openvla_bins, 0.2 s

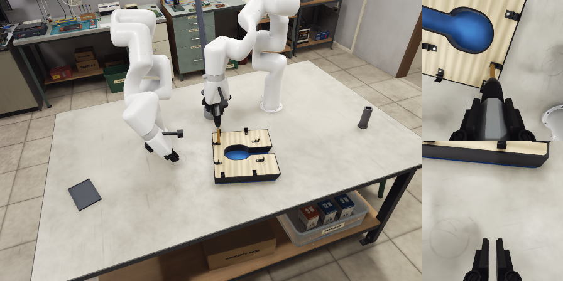R -160 66 1217, 50 62 60, 14 63 -76, 8. L 26 -134 1235, 5 77 64, -95 24 -21, 29. Camera 923, -6 -77 -64

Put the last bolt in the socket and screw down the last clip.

128 128 128 128 128 128 26 128 128 129 128 128 128 3
